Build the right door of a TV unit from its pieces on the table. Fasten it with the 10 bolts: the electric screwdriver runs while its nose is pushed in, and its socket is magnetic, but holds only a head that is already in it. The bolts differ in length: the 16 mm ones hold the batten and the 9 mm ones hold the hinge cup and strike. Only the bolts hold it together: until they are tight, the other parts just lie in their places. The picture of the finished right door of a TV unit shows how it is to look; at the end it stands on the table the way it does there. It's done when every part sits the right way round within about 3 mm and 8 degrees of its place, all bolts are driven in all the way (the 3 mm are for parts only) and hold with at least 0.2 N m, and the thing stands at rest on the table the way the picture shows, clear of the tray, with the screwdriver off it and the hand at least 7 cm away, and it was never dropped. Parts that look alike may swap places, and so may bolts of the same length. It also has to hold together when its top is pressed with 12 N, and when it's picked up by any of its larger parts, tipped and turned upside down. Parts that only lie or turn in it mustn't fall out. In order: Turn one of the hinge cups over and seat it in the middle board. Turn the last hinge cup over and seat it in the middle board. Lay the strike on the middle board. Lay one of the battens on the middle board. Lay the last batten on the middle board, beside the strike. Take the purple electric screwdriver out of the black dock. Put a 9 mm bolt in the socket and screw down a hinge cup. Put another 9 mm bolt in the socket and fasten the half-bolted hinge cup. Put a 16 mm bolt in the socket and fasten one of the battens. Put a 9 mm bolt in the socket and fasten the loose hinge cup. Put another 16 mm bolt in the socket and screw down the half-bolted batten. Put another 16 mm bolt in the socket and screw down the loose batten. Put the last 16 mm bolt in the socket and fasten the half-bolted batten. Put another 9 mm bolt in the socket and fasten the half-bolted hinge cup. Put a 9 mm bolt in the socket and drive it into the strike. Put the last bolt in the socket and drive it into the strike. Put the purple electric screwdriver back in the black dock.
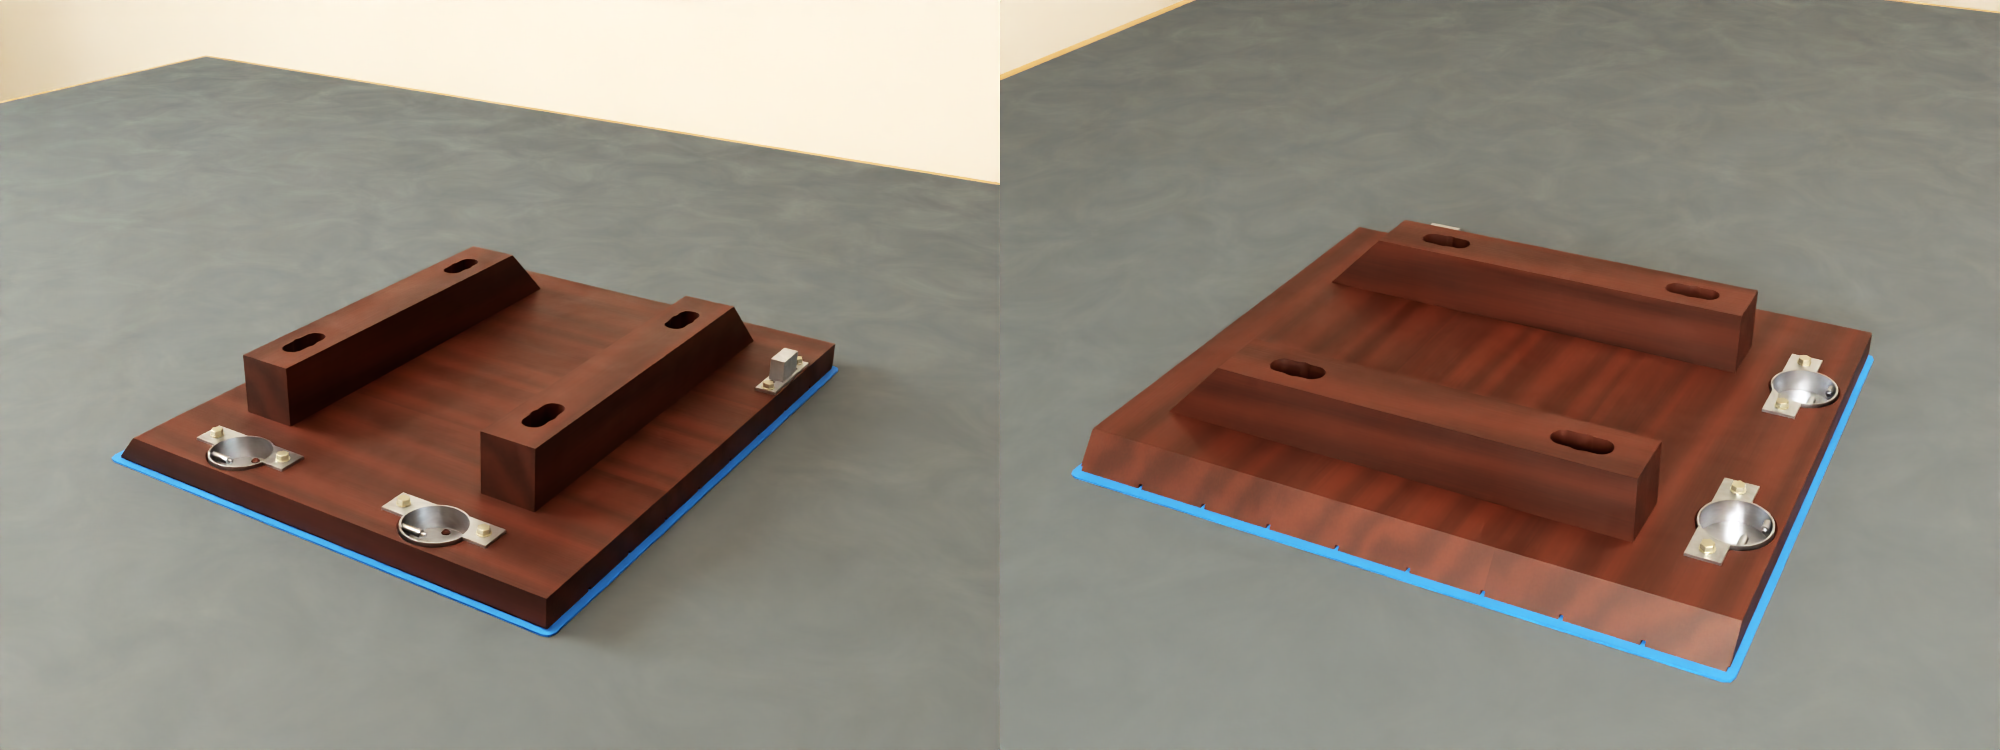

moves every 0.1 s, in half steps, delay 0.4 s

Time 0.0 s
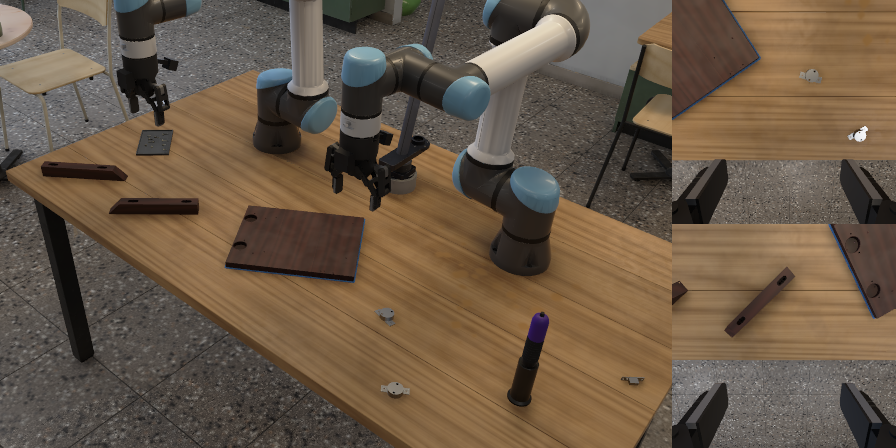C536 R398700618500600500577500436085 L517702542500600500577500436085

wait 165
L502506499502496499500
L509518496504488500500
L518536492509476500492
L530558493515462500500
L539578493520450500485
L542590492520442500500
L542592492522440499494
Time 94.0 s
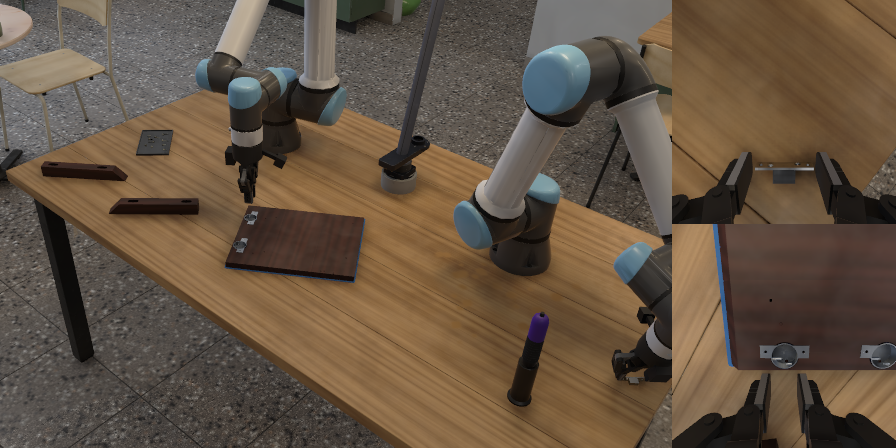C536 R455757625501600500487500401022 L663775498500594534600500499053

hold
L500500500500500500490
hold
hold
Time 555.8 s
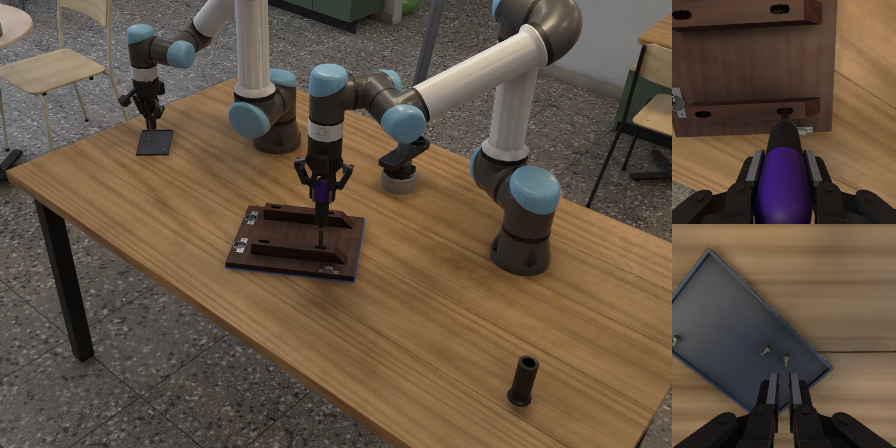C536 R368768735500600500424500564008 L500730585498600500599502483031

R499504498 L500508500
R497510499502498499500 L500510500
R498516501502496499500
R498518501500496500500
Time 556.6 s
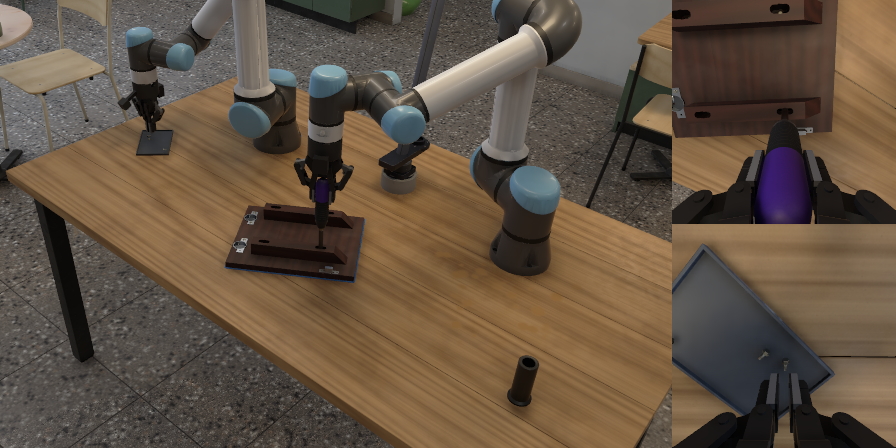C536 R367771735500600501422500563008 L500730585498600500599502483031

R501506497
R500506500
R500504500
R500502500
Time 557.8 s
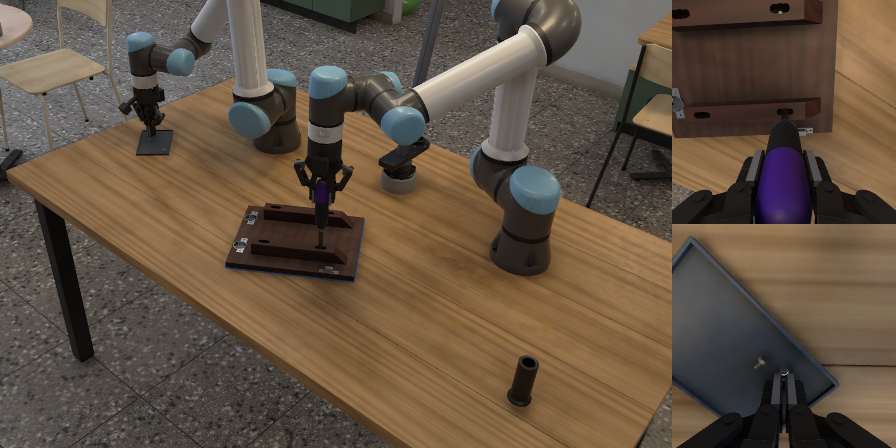C536 R367774735500600500422500563002 L500731585499600500599501483031

hold
L500510500
hold
hold
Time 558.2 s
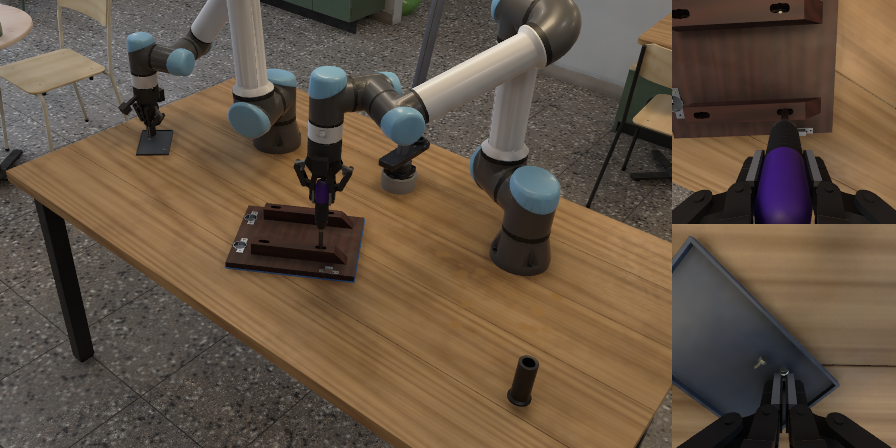C536 R367774735500600500422500563002 L500731585499600500599501483031

hold
hold
hold
L500510500
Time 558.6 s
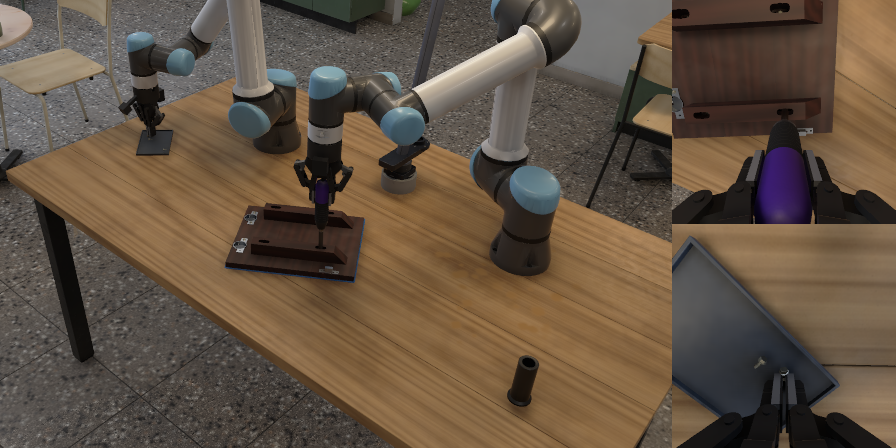C536 R367774735500600500422500563002 L500731585499600500599501483031

hold
hold
hold
hold
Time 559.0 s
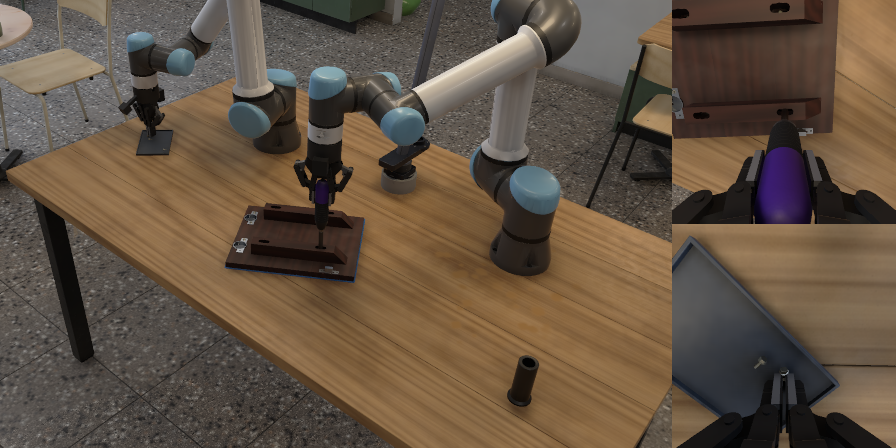C536 R367774735500600500422500563002 L500731585499600500599501483031

hold
hold
L500510500
hold
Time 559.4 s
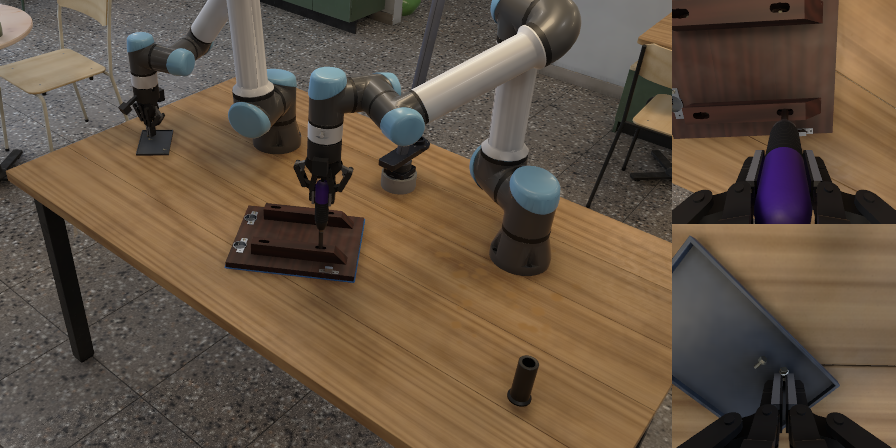C536 R367774735500600500422500563002 L500731585499600500599501483031

hold
hold
hold
hold
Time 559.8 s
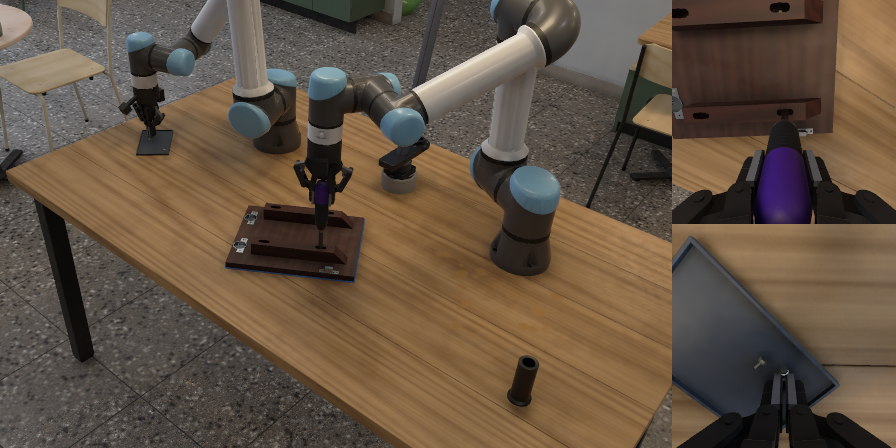C536 R367774735500600500422500563002 L500731585499600500599501483031

L502510499
hold
L500510500
hold
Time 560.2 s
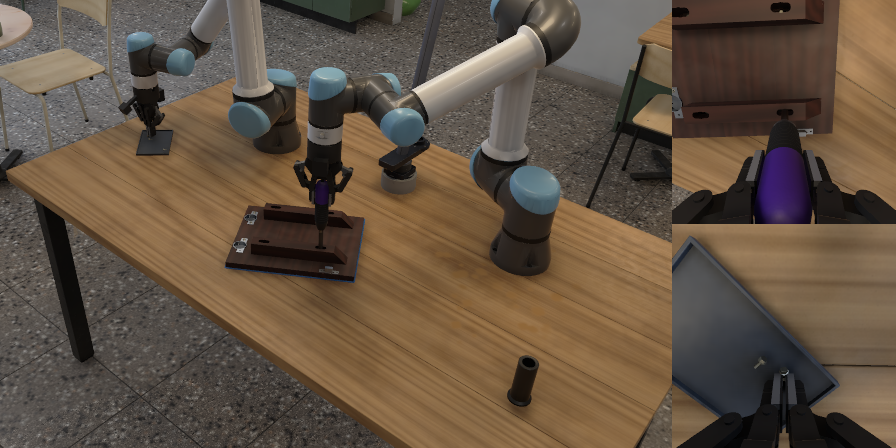C536 R367774735500600500422500563002 L500731585499600500599501484031

hold
hold
hold
hold
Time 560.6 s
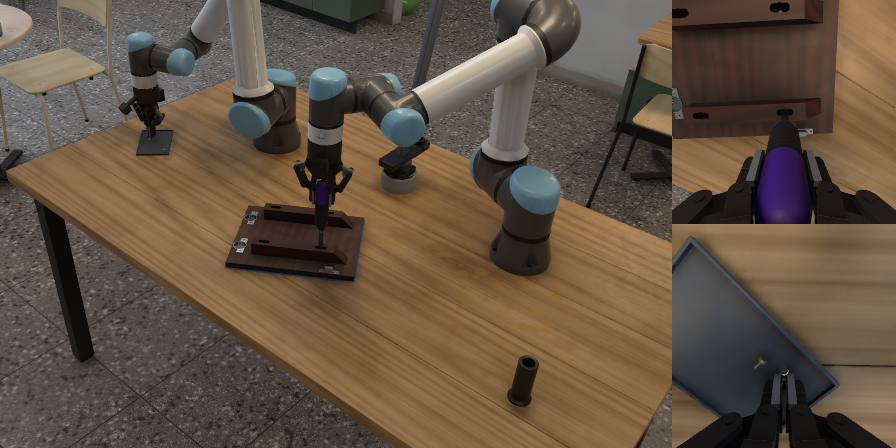C536 R367774735500600500422500563002 L500731585499600500599501483031

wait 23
R500498500 L500504500
R501492497500498500500 L500498500
R505484487497490499500 L499482498
R510480473494482496500 L497466499
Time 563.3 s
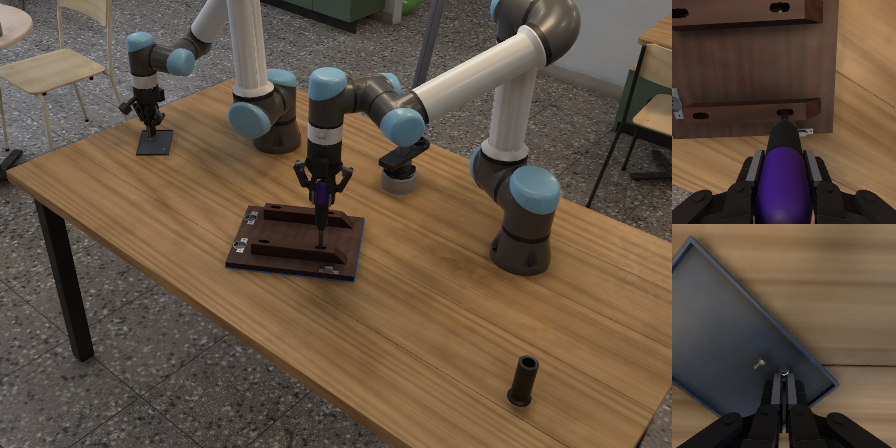C536 R367774735500600500422500563002 L500731585499600500599501483031

R516482453489468494500 L492450502
R523486435483454492500 L486442508499500503500
R530488422479444492500 L472450526500500509500
R535488418479440492500 L456466542502500514500
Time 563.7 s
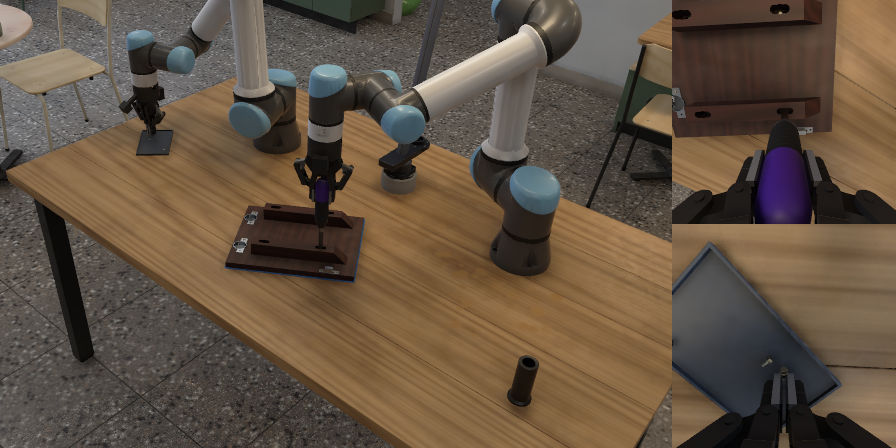C536 R368772733501600499419501559002 L500729585499600500599502483031

R538484414478438490500 L442486560504500518500
R540482414476438491500 L432498568504500522500
R538484414475440489500 L430506572505500524500
R534486416475438489500 L426508574505500526500
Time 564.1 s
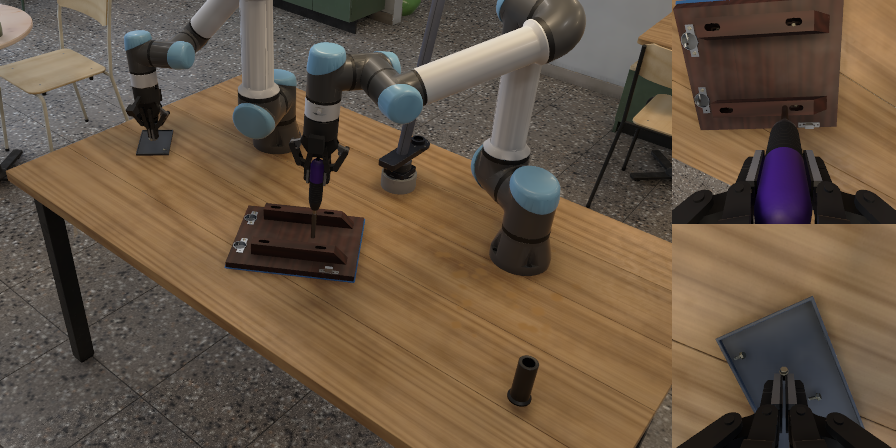C536 R373769718508599489404510526002 L496718589494600500598506483031

R534486416478438490500 L423508573505500526500
R534486416478438490500 L423508573505500526500
R534484416476438491500 L424510574504500527500
R534484416475438489500 L424512574504500527500
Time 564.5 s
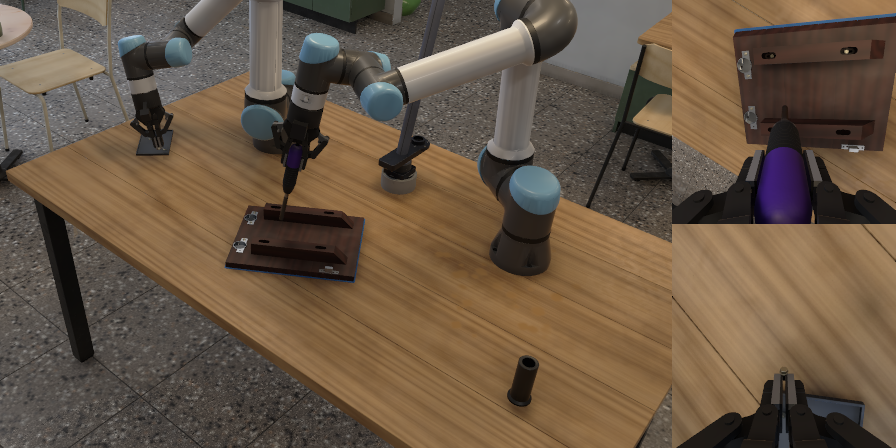C536 R381766699521596480404517478002 L481718604479598503596521483031

R534484416477438488500 L422506571505500526500
R533486414477438488500 L419502568505500526500
R533484419478442490500 L423502566504500527500
R537482422478446490500 L422502569504500527500
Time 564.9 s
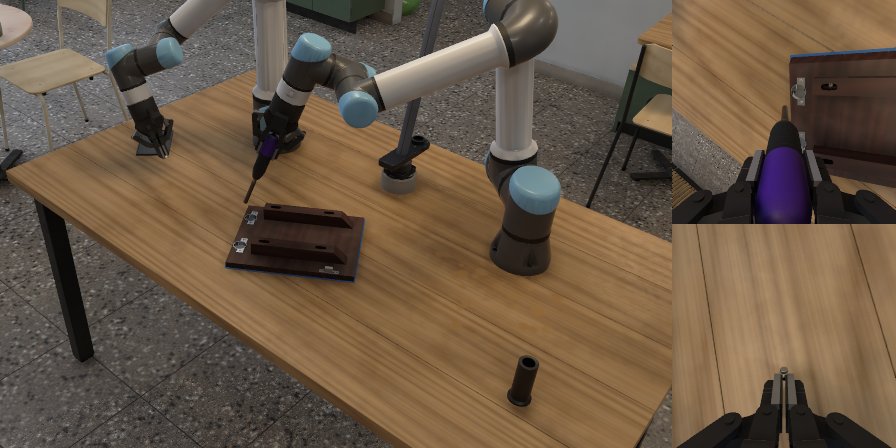C536 R388763684535591479422516439002 L466720618464593505592537484031

R533480437483456492500 L429502566505500524500
R527480453489468494500 L437500560504500522500
R521482473492484497500 L452498544503500521500
R515486489 L467500528502500514500
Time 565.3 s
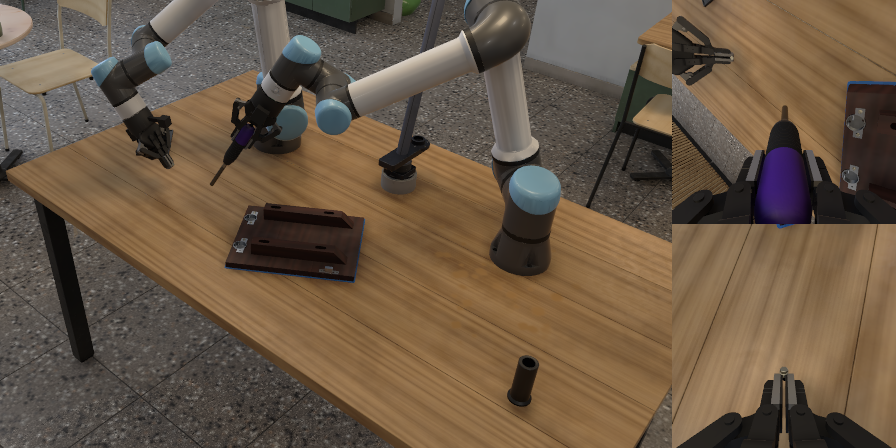C536 R396759664551585486463507407002 L448722635446584507583554486031

L484500514
hold
R500500500
L499498498501500502500
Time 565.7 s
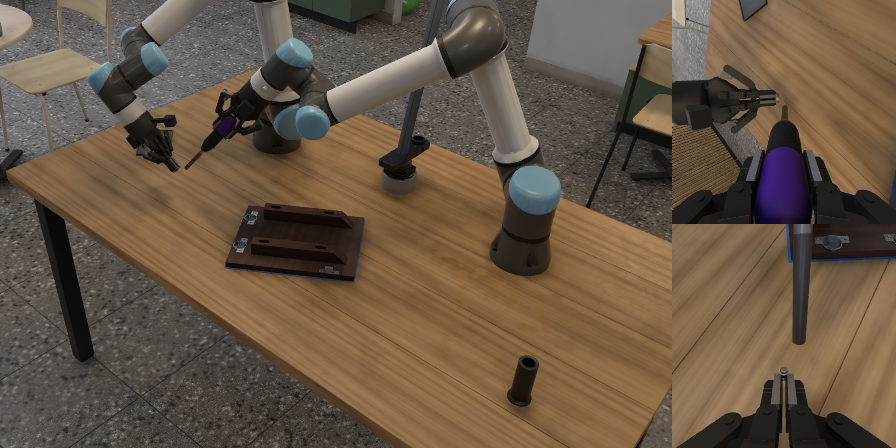C536 R401755655556582490483500402002 L435722647435575509574566487031

hold
R500500500500498500500
hold
hold
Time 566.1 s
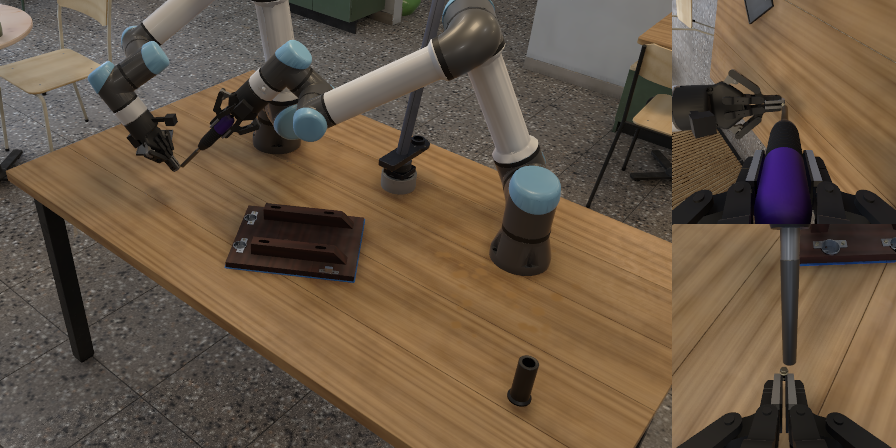C536 R402754655556582490482500402002 L434722648434574510573567487031

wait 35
R501500497
R501502493
R500502491
R502498495
R504494498
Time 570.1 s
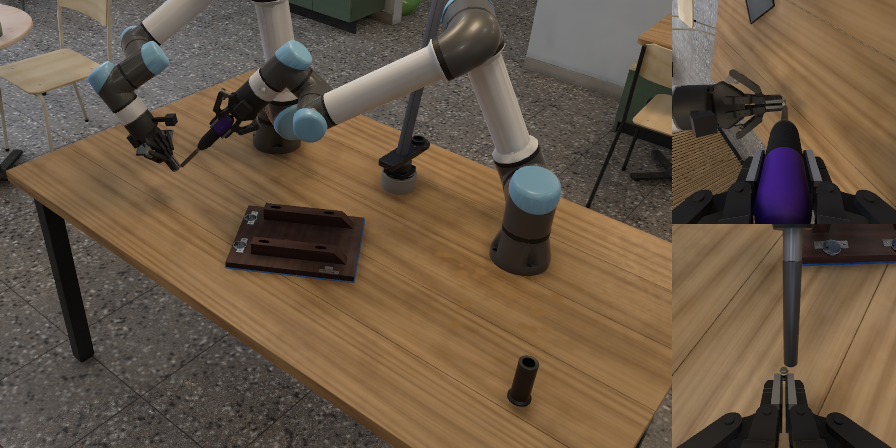C536 R402754655556582490483500401002 L434722648433574510573567488031

hold
R502498499
R504498498
hold
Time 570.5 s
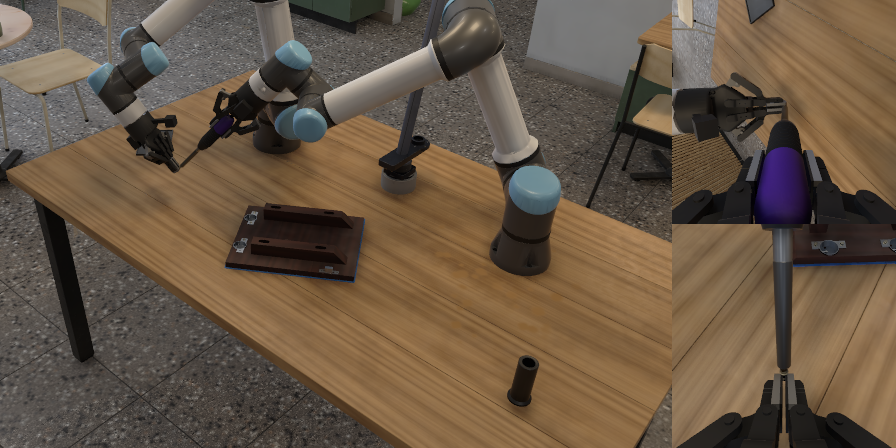C536 R402754653556582490483500401002 L434722648433574510573567488031

R502496499
hold
hold
hold
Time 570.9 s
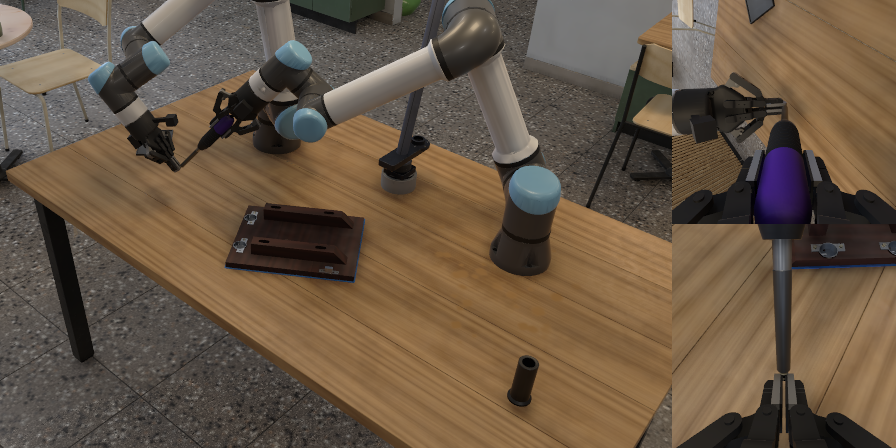C536 R402754653556582490483500401002 L434722648433574510573567488031

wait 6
R503498501
L500500500498504501500
L498500501488514503500
R502498499 L498502501480524505500
L498502501476526505500
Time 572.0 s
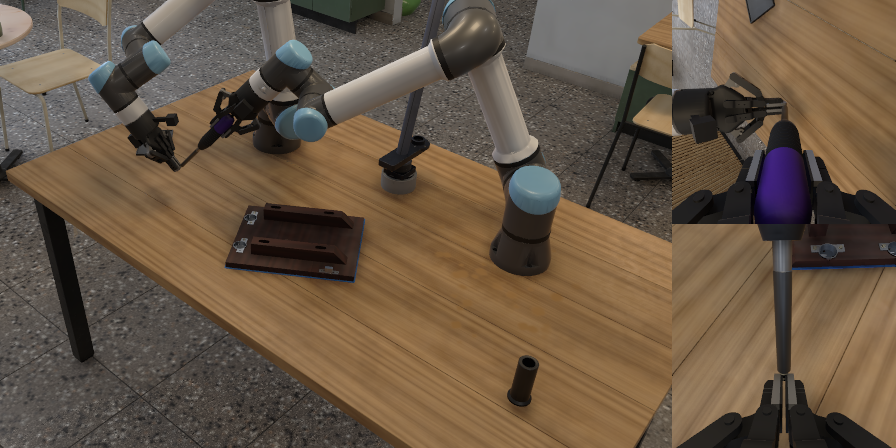C536 R403753653556582490483500401002 L434722648433574509573567488031

L498502501476528505500
L496502502476528505500
L498502501476528505500
L498500501476528505500
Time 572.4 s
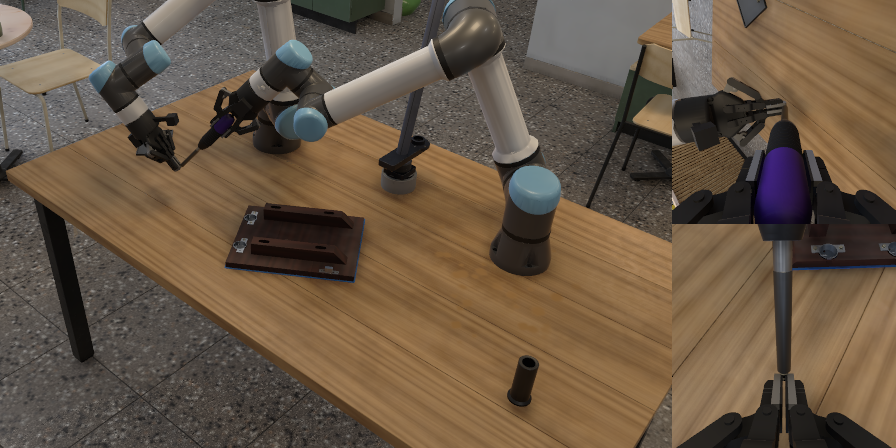C536 R403753653556582490483500401002 L434722648433574510570567475031

L498500501482520504500
L498500501500500500500
L498500501515484500500
L500500500517482499500
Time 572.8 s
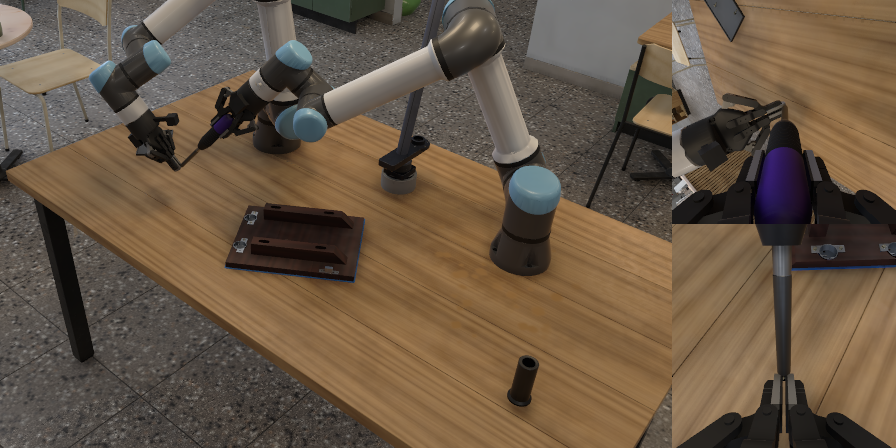C536 R403753653556582490483500401002 L434722648433574510560562450031

L500500500513486499500
hold
L498500501503498501500
hold
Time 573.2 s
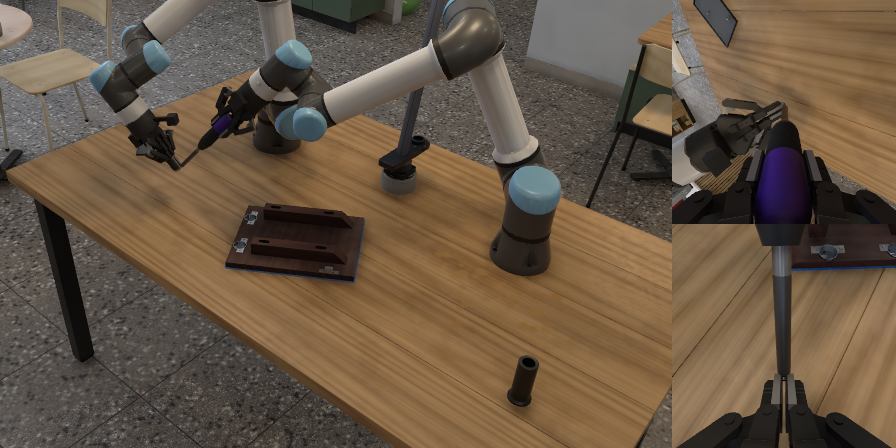C536 R403753653556582490483500401002 L434722648433574510559561447031

hold
hold
hold
hold
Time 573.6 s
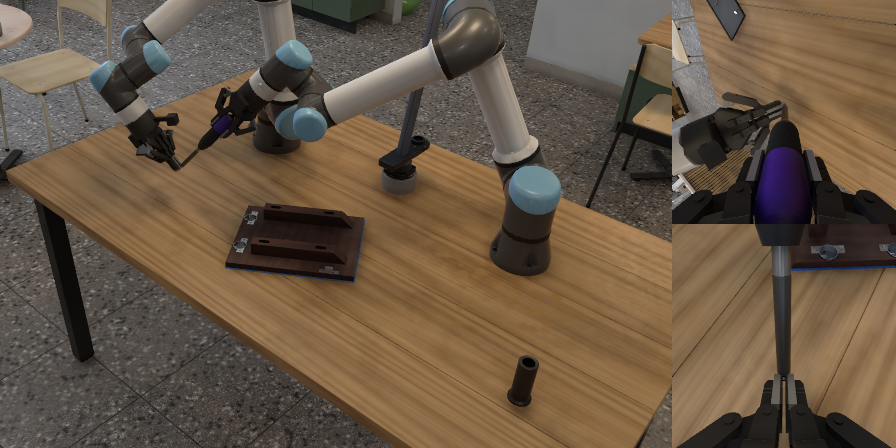C536 R403753653556582490483500401002 L434722648433574509563563455031

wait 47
R500500500502500499514
R500500500502500499507
hold
R500500500
hold
hold
hold
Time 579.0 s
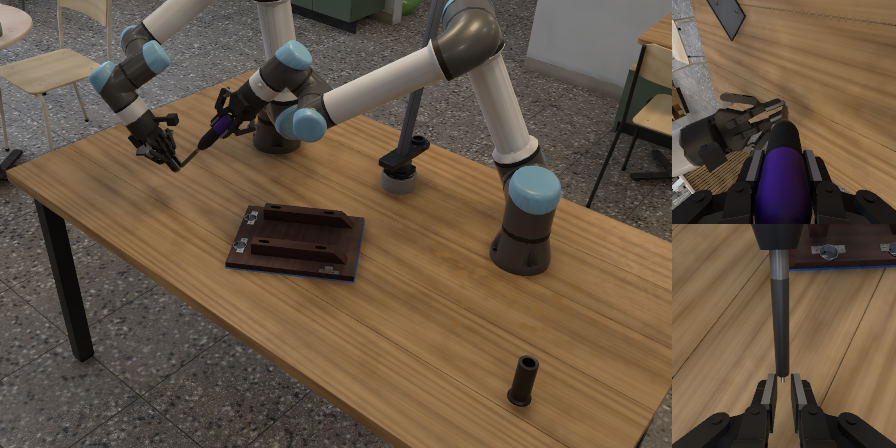C536 R403753653556582491483501401013 L434722648433574510563563455031

R496504502
R490508502500502500500
R483506506500506500500 L504496498
R476502511502510499500 L505492497
R473498523506522499500 L512488492501498497500
R471496538512536501500 L518486483501498493500
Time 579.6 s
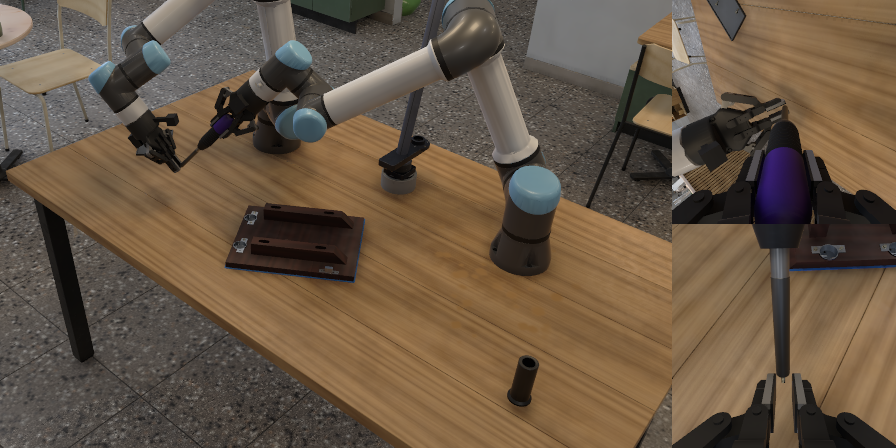C536 R403754653556582491483501401013 L434722648433574510563563455031

R472498550516550501500 L523482463501494488500
R478506557520560500503 L523484441500490480500
R478512558522564499503 L525486420500488471500
R478514558522564501495 L527484406502486466500
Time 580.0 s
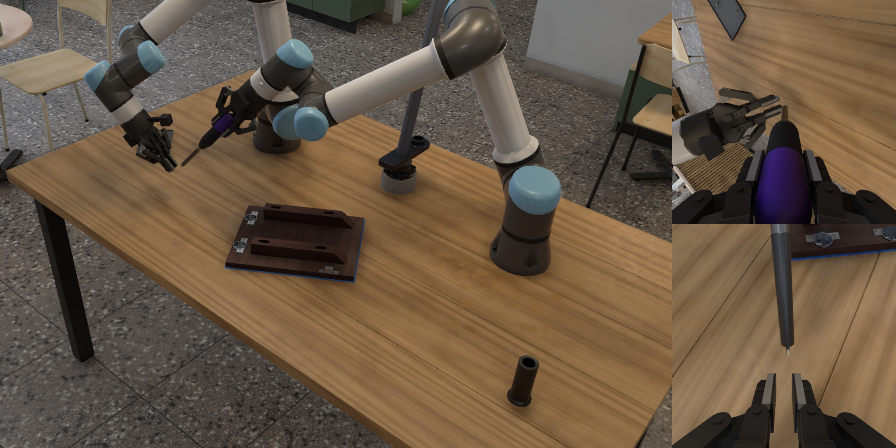C536 R398754656556582487474503403013 L435721648434574510564563455031

R477514559522564501500 L528486399501482464500
R475514560522564501500 L526490398500482462500
R476516562522566501500 L525496396500482462500
R476514564522564501500 L524498399500484462500
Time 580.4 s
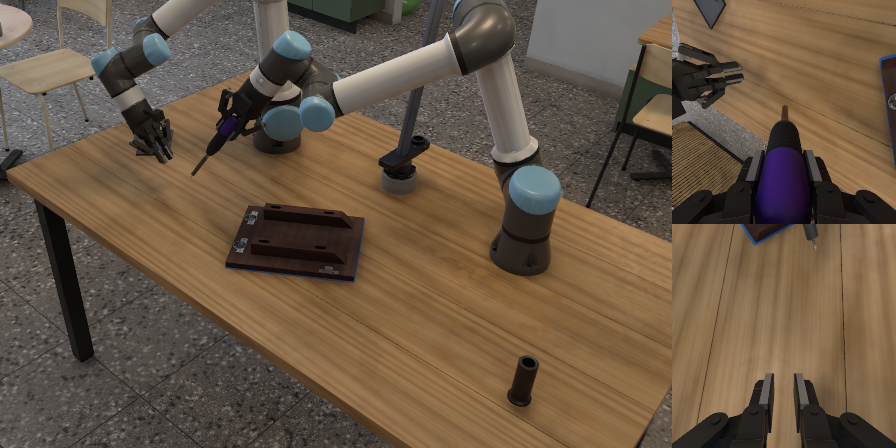C536 R393755668548584476437515424016 L440718636444583506574553459031

R475512564522564501500 L523500401499484465500
R473512561522564501503 L521500407500484467500
R476514562522564501503 L518506419500488471500
R477514561522564501497 L513518441501492478500
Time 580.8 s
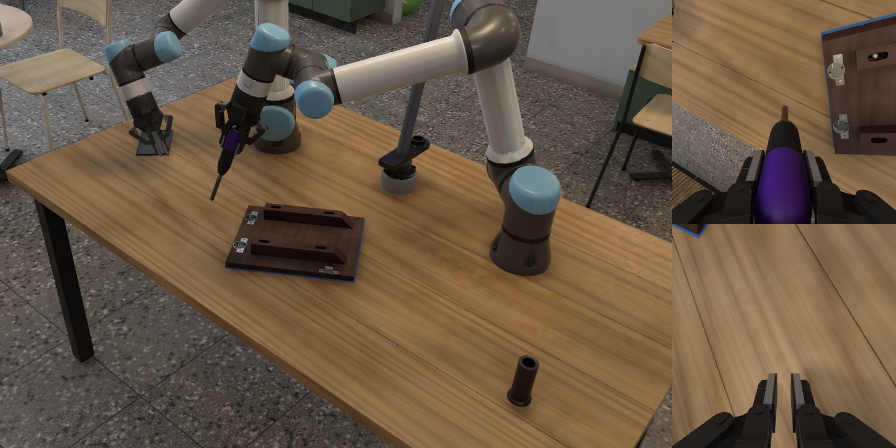C536 R388758679537588470412523460011 L445716617465594502589534469031

R477512559522564501500 L507528468499494487500
R474512558522564501500 L504534485499496494500
R475514556522562501500 L500530496
R477518559524564500500 L497522499
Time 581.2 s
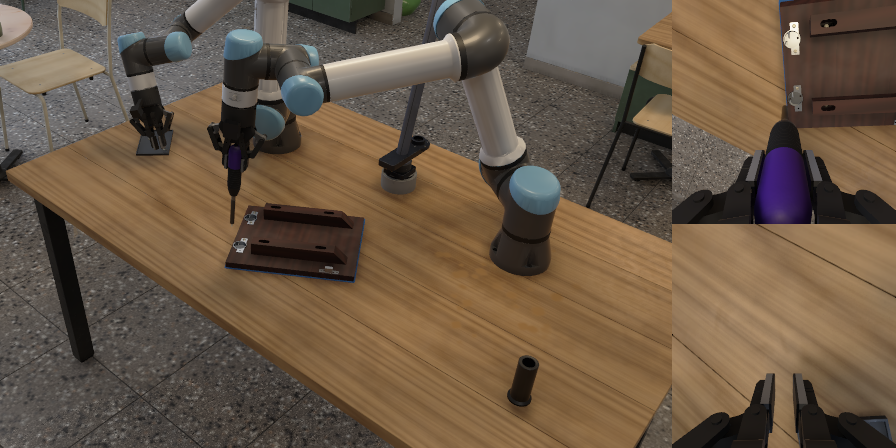C536 R382761695521593470405526517014 L451717594492600500598508480031

R477516561524564500500 L498510501
R477514561522562501500
R478510558521560502500
R479508556521556502500
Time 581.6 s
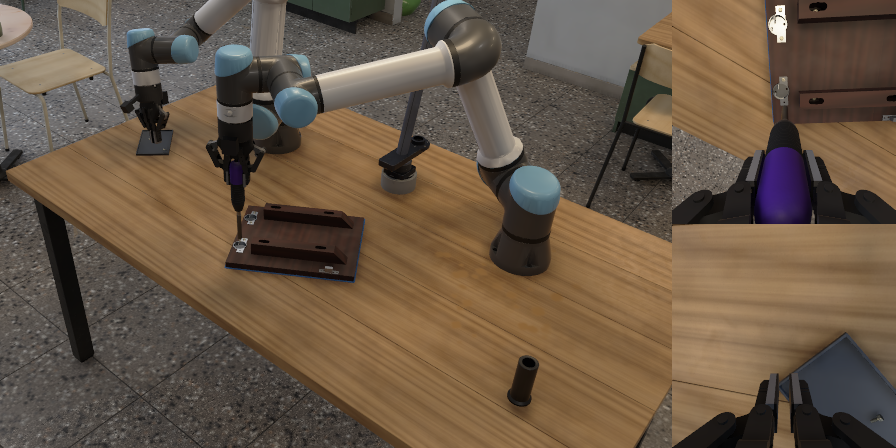C536 R377764707508597478425521562009 L452724590498600500599502483031

R483508545518544501500
R490506531512530501500
R494502516507514501500
hold
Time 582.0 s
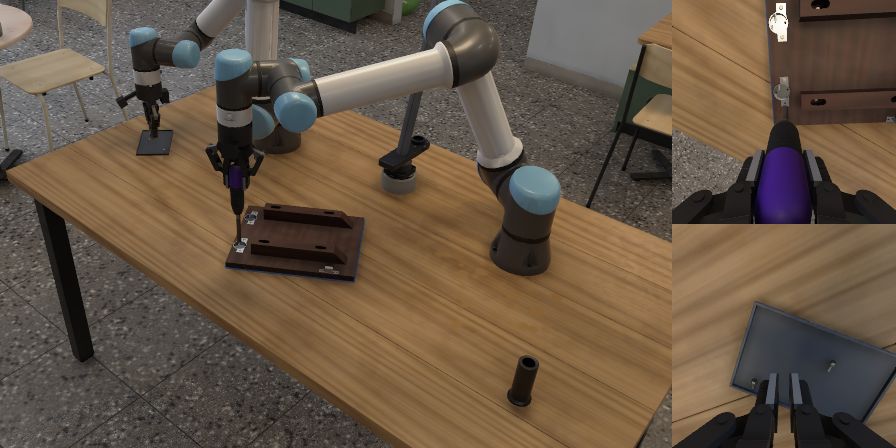C536 R373767721501600491462509592009 L451725590498600500599502483031

hold
hold
hold
hold
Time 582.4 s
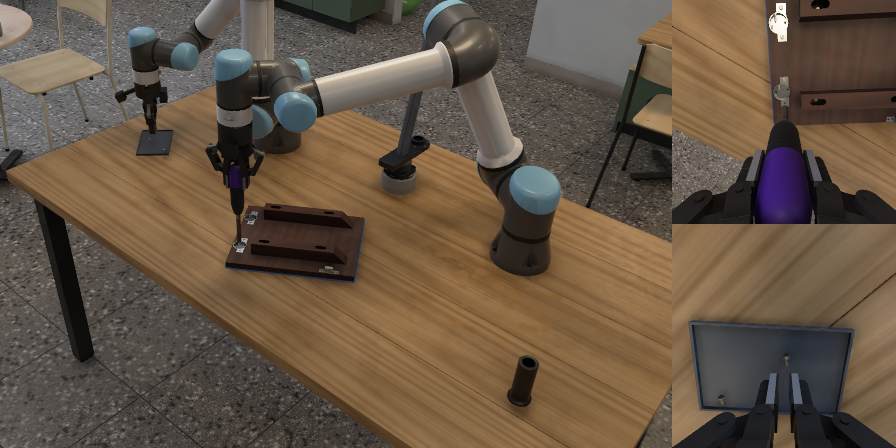C536 R370768728500600499486501599009 L451725590498600500599502483031

hold
hold
hold
hold
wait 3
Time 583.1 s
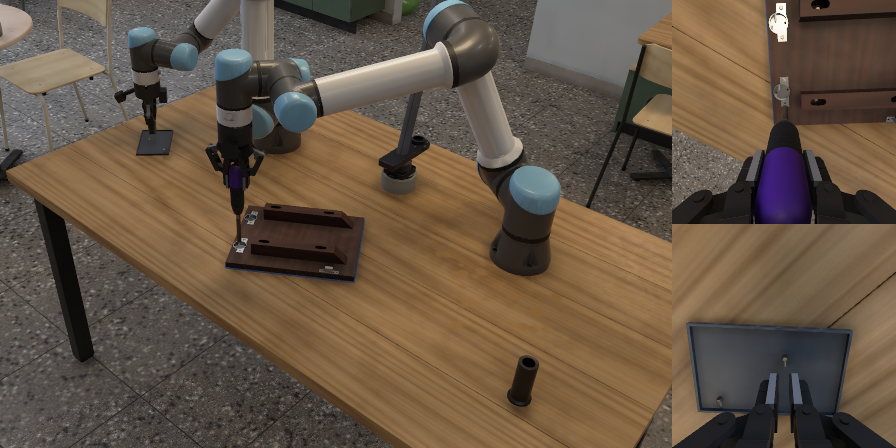C536 R370768728500600500486500599009 L451725590498600500599502483031

hold
hold
hold
hold
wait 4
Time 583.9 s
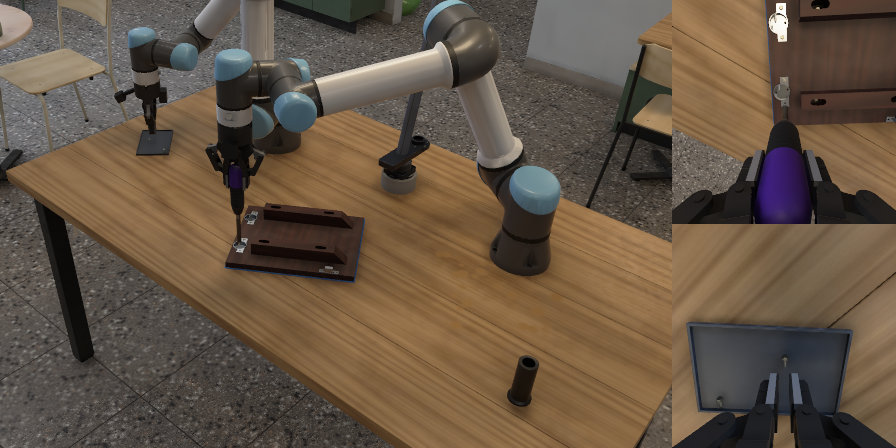C536 R370768728500600500486500599009 L451725590498600500599502483031

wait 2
L500502500
L501506502
L501510502
L499512503
L500512500
L500510500
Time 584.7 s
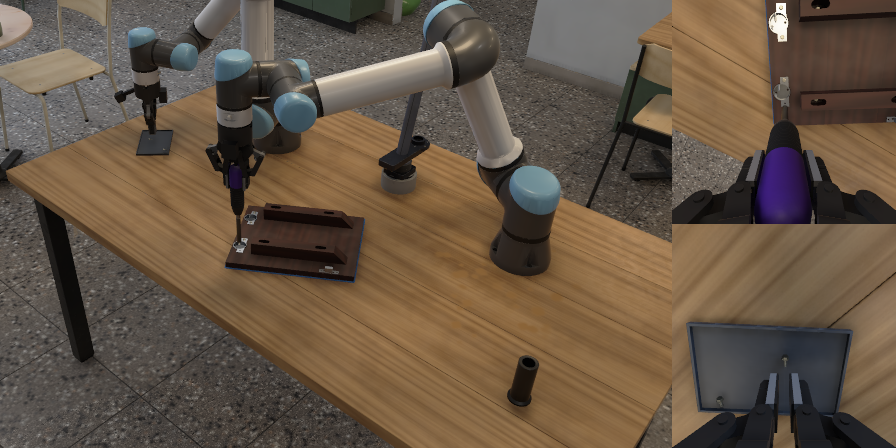C536 R370768728500600500486500599009 L451726590498600500599502483031

L500506500
L500506500
L500504500
L500504500
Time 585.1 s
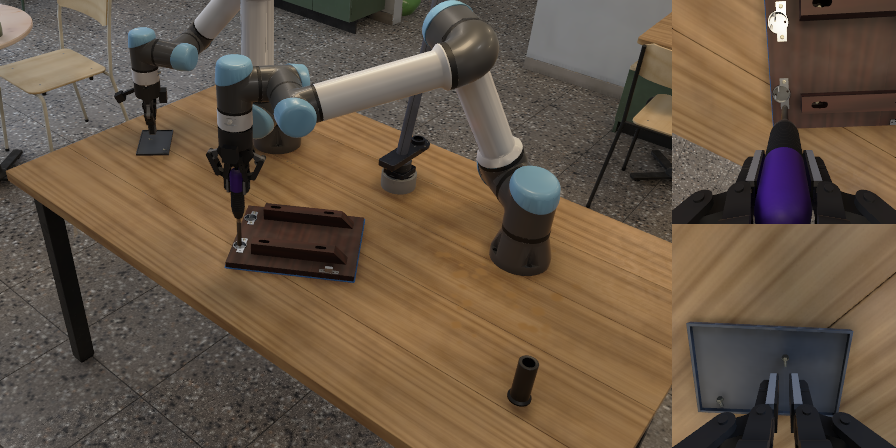C536 R370768728500600500486500599009 L451729590498600500599502483031

L500504500
L500504500
L500502500
L500502500
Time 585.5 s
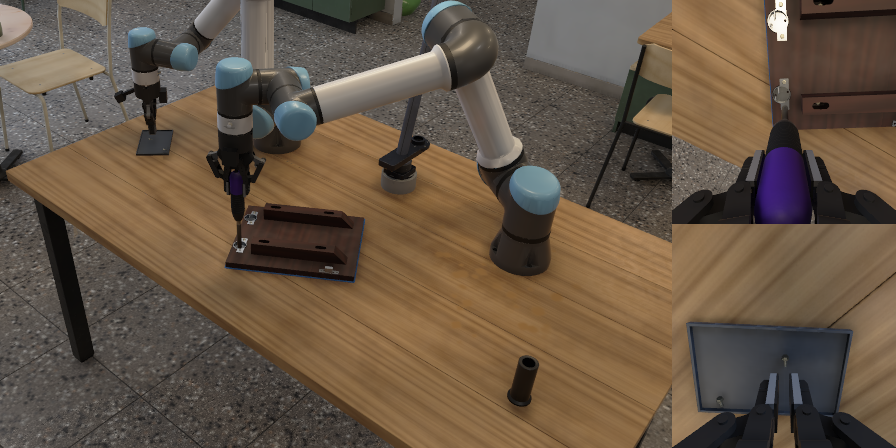C536 R370768728500600500486500599009 L451730590498600500599502483031

L500502500
hold
hold
hold
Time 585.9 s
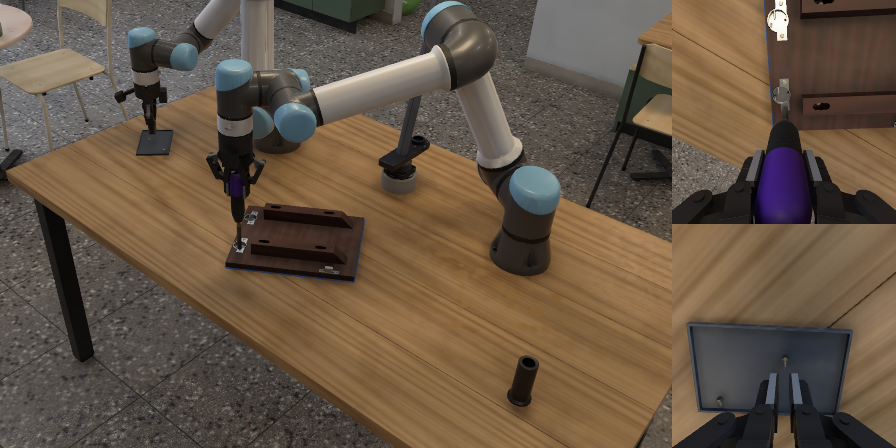C536 R370768728500600500486500599009 L451731590498600500599502483031

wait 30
L500502500
L500506500
L500510500
L500512500
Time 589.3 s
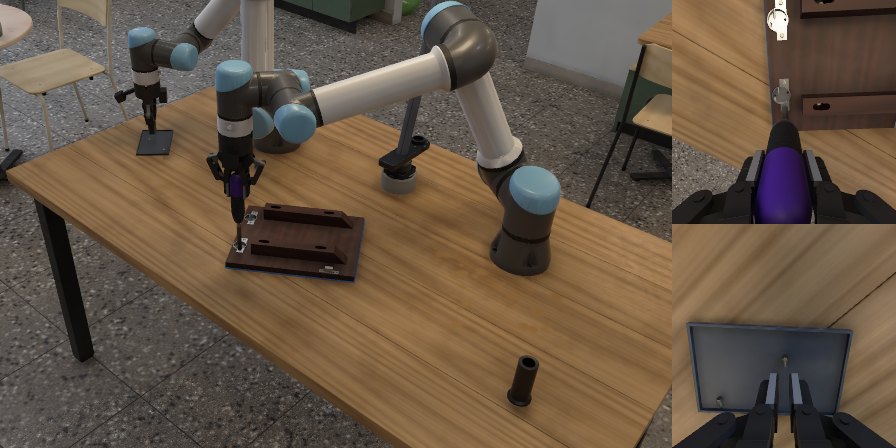C536 R370768728500600500486500599009 L451731590498600500599502483031

hold
hold
hold
hold
hold
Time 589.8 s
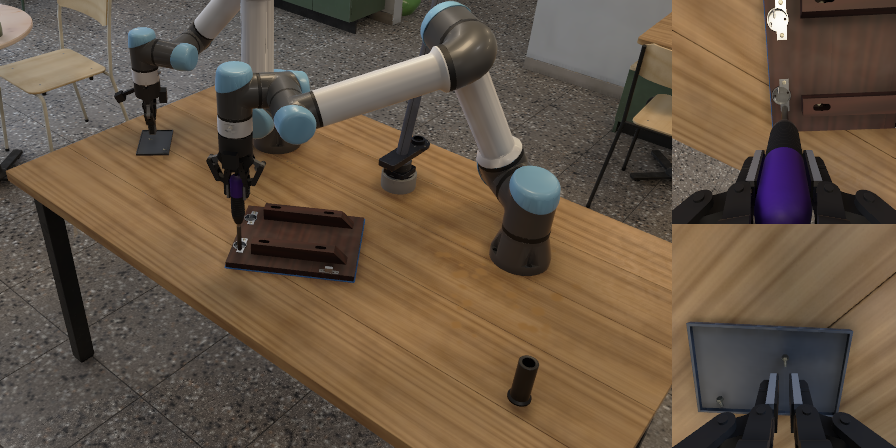C536 R370768728500600500486500599009 L451732590498600500599502483031

L500510500
R500504500
R499510503500498500500 L500510500
R499518503500496500500 L500512500
